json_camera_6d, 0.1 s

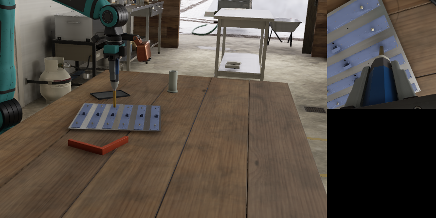R -188 -128 1689, -3 96 29, 22 -28 94, 31. Base. Camera 502, 3 -96 -29
{"arm": {"position": [-0.188, -0.128, 1.689], "rotation": [-0.974, -0.089, 0.206, 0.223, -0.276, 0.935], "gripper": 0.031}, "base": [0.000, 0.000, 0.000]}

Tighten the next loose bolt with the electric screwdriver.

{"arm": {"position": [-0.188, -0.125, 1.690], "rotation": [-0.974, -0.096, 0.204, 0.223, -0.274, 0.935], "gripper": 0.000}, "base": [0.000, 0.000, 0.000]}
